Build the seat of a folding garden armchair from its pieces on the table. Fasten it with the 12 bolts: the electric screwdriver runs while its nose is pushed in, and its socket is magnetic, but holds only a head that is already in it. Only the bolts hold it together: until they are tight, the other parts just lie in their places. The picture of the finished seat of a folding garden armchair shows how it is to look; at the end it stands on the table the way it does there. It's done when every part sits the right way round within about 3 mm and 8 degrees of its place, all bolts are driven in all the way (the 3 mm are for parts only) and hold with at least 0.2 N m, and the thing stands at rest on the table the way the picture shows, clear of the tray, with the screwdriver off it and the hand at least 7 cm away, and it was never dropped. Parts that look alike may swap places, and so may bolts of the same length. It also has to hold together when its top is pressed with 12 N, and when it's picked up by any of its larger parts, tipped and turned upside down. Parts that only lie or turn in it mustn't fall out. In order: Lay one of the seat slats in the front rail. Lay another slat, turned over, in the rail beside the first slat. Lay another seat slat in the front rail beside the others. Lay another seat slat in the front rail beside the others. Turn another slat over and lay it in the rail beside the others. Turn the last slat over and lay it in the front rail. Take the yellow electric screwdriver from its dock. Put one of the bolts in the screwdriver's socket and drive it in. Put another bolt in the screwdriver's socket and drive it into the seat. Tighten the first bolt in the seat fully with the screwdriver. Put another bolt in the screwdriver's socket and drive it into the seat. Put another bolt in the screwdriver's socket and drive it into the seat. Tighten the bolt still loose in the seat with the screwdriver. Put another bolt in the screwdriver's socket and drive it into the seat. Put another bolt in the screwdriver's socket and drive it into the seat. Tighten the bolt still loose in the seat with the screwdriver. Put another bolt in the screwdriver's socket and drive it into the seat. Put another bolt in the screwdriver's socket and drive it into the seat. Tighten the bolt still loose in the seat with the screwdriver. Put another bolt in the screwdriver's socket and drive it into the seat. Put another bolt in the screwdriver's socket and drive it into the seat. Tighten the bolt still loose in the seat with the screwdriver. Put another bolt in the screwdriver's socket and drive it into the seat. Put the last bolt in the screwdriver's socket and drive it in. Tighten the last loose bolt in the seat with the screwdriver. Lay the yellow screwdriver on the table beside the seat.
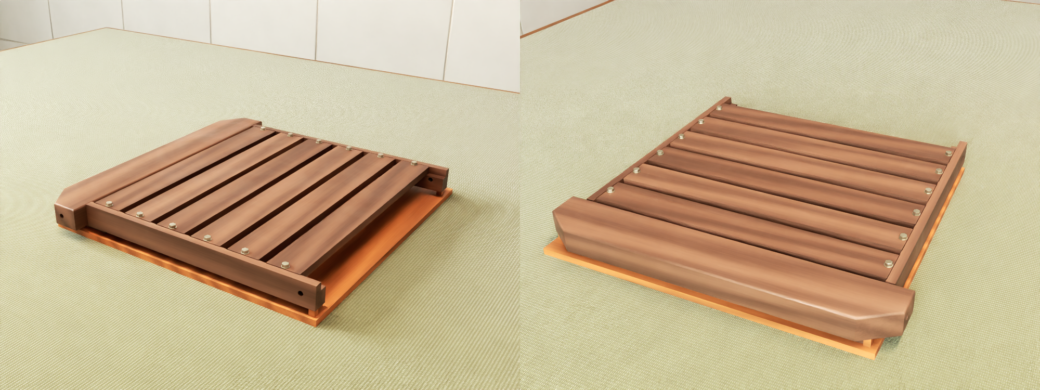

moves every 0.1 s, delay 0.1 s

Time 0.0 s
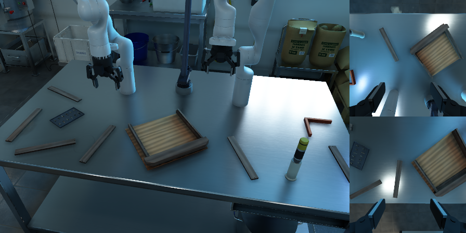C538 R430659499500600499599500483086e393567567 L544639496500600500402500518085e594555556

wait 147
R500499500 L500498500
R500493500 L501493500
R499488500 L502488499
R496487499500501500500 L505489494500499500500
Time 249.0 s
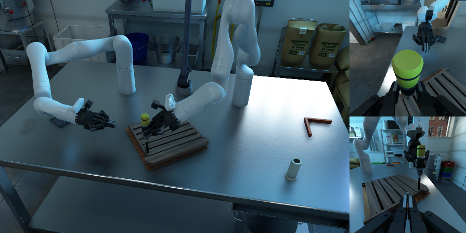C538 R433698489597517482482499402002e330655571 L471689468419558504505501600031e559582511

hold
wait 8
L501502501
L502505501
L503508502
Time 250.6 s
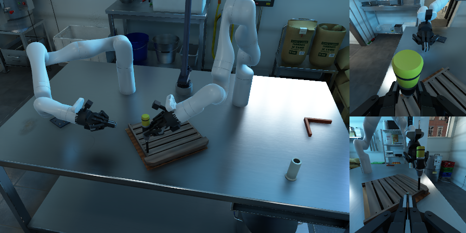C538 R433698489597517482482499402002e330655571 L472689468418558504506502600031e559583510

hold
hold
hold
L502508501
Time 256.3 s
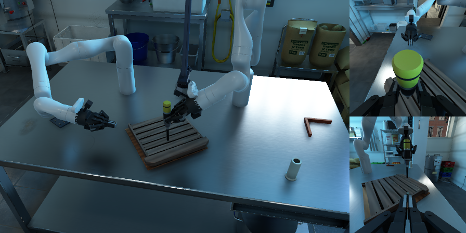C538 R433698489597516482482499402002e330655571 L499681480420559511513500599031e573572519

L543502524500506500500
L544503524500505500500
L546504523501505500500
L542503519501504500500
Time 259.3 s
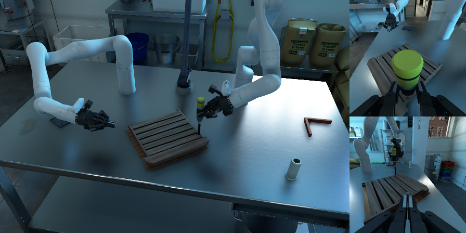C538 R433698489597517482482499402002e330655571 L529688496421559519524500597031e587571517

L501502501
L501504501
L501505501
L501505501
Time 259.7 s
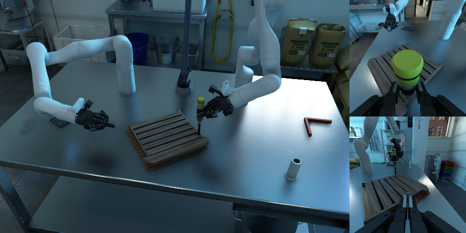C538 R433698489597517482482499402002e330655571 L529688496421558519524501597031e587572517

L501506501
hold
L501504500
L501504500
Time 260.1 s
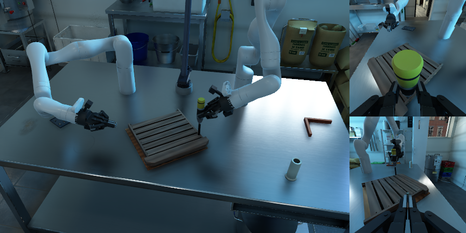C538 R433698489597517482482499402002e330655571 L529689496421558519524501597031e587572516

hold
L501505501
hold
hold
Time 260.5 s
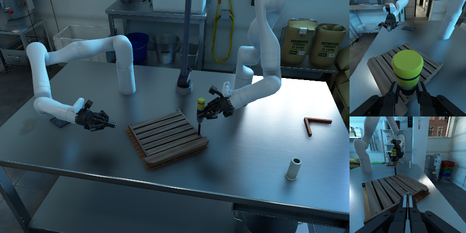C538 R433698489597517482482499402002e330655571 L529689496421558519524501597031e587572515

hold
hold
L501505501
hold
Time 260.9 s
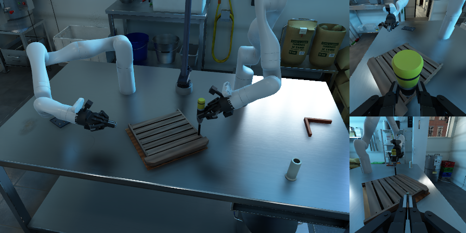C538 R433698489597517482482499402002e330655571 L529689496421558519524501597031e587573515

hold
L500504501
hold
hold
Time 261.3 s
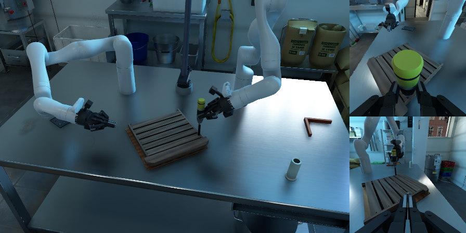C538 R433698489597517482482499402002e330655571 L529690496421558519524501597031e587573515

hold
hold
hold
L501505501
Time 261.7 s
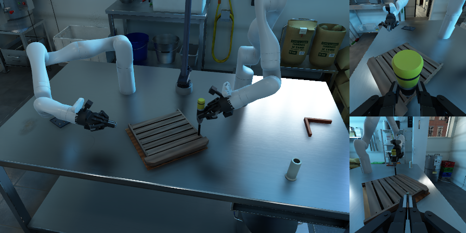C538 R433698489597517482482499402002e330655571 L529690496421558519524501597031e587573515

hold
hold
hold
hold
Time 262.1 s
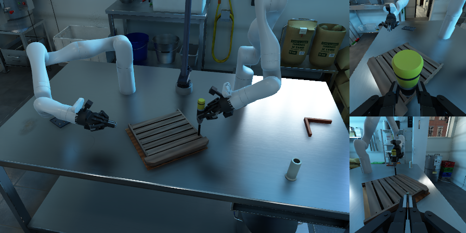C538 R433698489597517482482499402002e330655571 L529690496421558518523501597031e587573515

L501505501
hold
hold
hold
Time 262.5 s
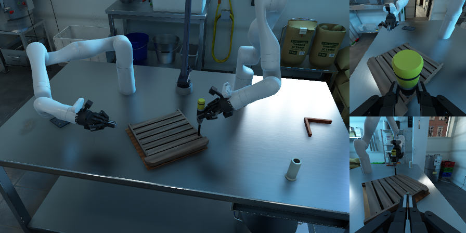C538 R433698489597517482482499402002e330655571 L529690496421558519524501597031e587573515

hold
L500503501
L500501501
L500500501
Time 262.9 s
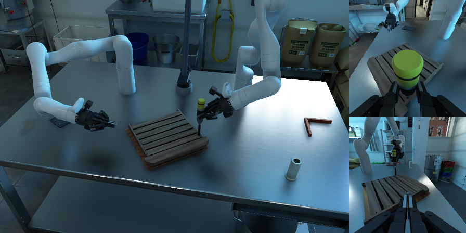C538 R433698489597517482482499402002e330655571 L529690496421558519524501597031e587573515

L500501501
hold
hold
hold
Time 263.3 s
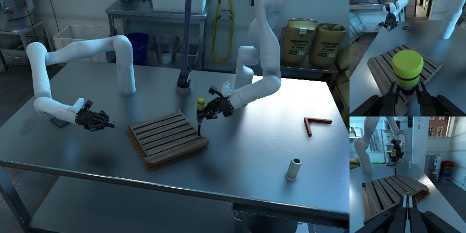C538 R433698489597517482482499402002e330655571 L529689496421558519524501597031e587572516

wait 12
L500501501
L500500501
L500500501
L500499501
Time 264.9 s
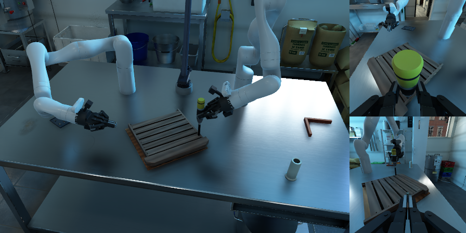C538 R433698489597517482482499402002e330655571 L529689496421558519524501597031e587572516

L501499500
L502498500
hold
L501497499
L500497499
